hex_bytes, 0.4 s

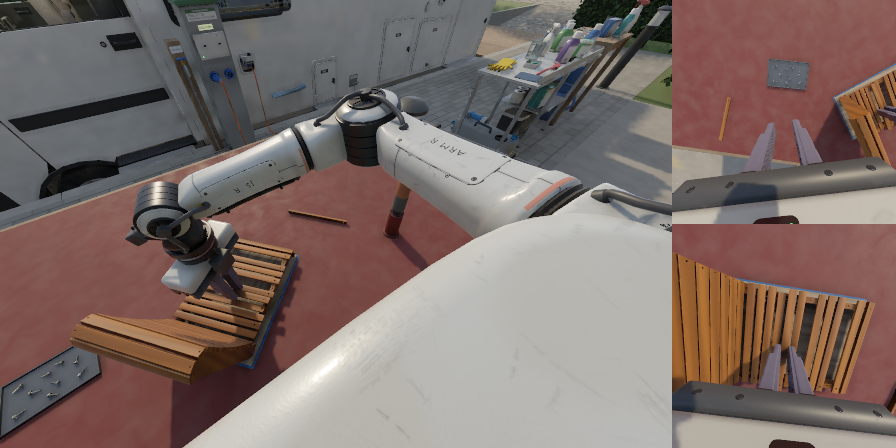R -228 480 210, 1 100 0, 24 0 97, 12. L -483 280 -36, 0 100 0, 58 0 82, 32. Base. Head -35 50. Camera 538, 0 77 64, 100 0 0

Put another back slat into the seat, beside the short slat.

7FC7FC84F800800800EE6800800800800800800BF1800800800800800
